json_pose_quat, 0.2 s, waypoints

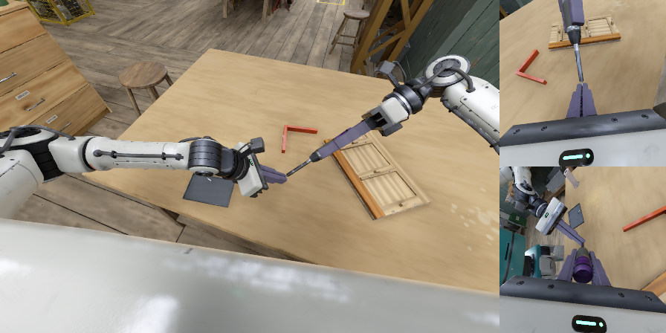R 458 -146 159, -30 68 -67, 70 -32 -64, 29. L 412 -45 69, 30 -66 -69, -91 -42 0, 2. Base. Camera 140 10 532, 54 8 -84, 14 -99 0
{"right": {"position": [0.458, -0.146, 0.159], "rotation": [0.408, -0.811, -0.418, -0.026], "gripper": 0.029}, "left": {"position": [0.412, -0.045, 0.069], "rotation": [0.213, 0.774, -0.496, 0.332], "gripper": 0.002}, "base": [0.000, 0.000, 0.000]}

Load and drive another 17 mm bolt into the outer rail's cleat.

{"right": {"position": [0.457, -0.145, 0.159], "rotation": [0.410, -0.811, -0.418, -0.025], "gripper": 0.000}, "left": {"position": [0.413, -0.047, 0.070], "rotation": [0.209, 0.775, -0.497, 0.329], "gripper": 0.000}}
